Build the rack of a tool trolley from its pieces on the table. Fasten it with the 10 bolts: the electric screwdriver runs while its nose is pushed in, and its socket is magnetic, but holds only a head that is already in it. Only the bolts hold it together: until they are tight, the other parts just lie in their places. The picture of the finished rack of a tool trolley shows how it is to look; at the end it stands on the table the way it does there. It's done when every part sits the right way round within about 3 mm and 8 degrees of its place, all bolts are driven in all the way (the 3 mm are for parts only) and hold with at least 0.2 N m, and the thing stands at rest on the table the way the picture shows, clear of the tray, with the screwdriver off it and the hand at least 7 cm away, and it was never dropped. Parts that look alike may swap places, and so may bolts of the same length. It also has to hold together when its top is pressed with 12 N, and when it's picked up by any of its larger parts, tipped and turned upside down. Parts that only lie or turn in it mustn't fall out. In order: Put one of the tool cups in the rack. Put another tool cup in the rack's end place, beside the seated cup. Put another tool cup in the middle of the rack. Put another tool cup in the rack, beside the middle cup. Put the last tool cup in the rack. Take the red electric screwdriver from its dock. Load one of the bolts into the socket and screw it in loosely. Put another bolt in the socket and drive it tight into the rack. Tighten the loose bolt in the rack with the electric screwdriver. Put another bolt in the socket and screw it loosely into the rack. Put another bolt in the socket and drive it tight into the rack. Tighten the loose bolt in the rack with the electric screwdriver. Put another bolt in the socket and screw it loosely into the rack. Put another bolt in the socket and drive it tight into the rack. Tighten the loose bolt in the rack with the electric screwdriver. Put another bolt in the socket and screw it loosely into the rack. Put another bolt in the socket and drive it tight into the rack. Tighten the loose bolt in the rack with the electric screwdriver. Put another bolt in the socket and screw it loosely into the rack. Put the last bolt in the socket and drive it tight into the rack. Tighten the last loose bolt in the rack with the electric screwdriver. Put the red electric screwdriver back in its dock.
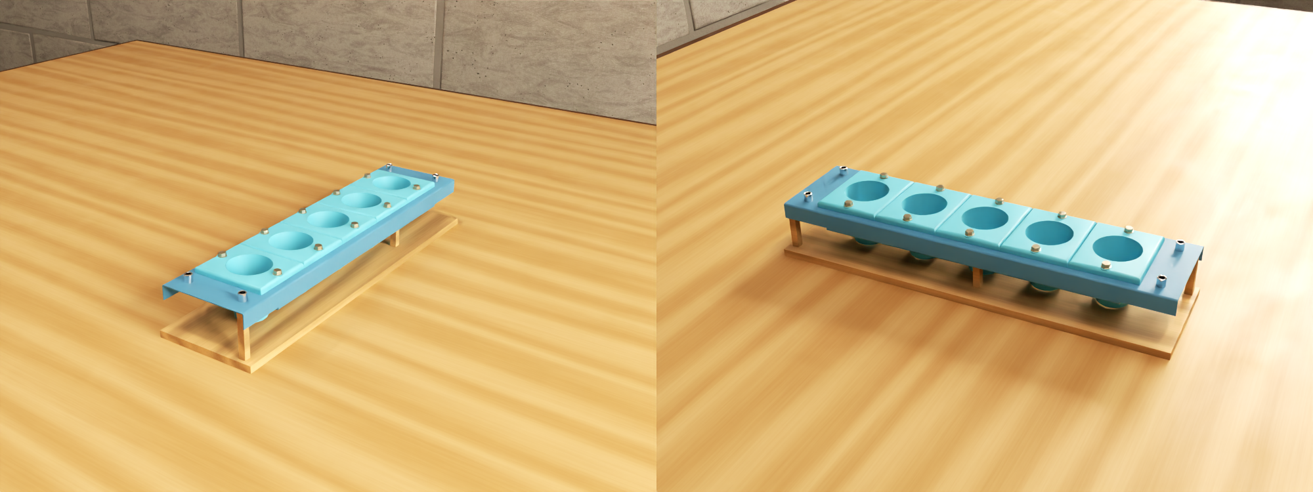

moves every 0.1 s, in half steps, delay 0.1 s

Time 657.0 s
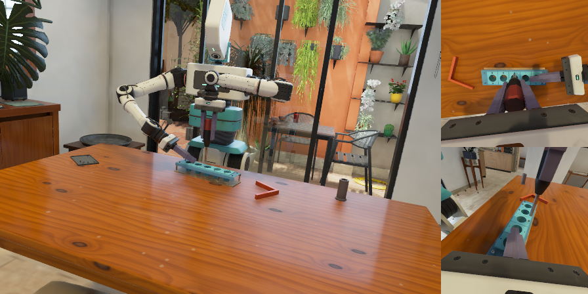C514 R477613622585551486483501401000e375546686 L490576609503600499406503533034e563517602

hold
hold
hold
hold
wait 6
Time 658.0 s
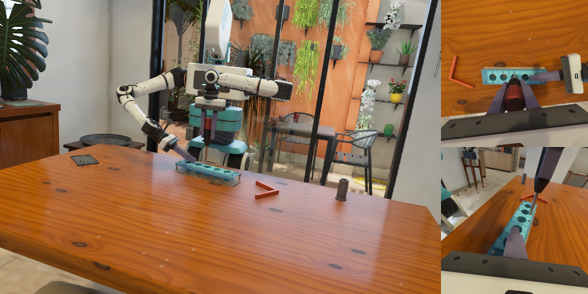C514 R477613622585551486483501401000e375546686 L490576609503600499406503533034e563517602

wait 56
L499496498
R500504500 L494492493
R500498500 L486488487
R500484500 L477482475
R498470499501502502500 L468474465
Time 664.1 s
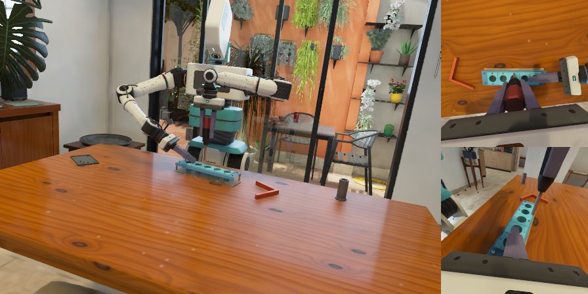C514 R477612622584552486483502401000e375546686 L488574607503600500406503533034e562516602

R487464499509506502500 L457464456
R473464501519512503512e484450500 L448458446
R450474499537522504500 L442456441
R429488499552534506500 L443458443
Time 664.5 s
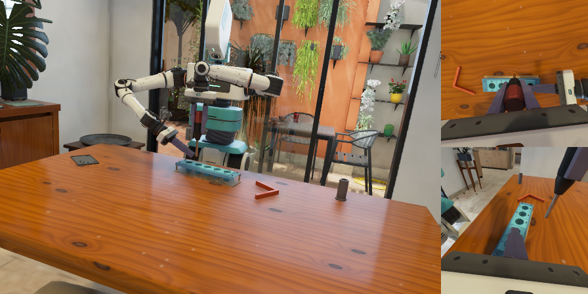C514 R473605622582555486476512404000e372538686 L477566597503600500406503533034e552513601

R413502499562544508500 L451464451
R402508500569550510500 L463470463
R398510499569554510500 L474480472
R398510499567558510500e494440508 L483486482
